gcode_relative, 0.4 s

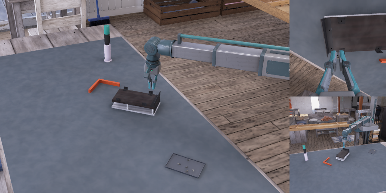R 550 -644 122, -4 -8 -100, 74 -67 2, 5. Base. Camera 1311 812 1097, -38 -76 -54, -90 43 2

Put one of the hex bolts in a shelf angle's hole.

G91 G1 X-0.7 Y-12.7 Z-16.4 A-1.1 B1.2 C0.0 S3.3
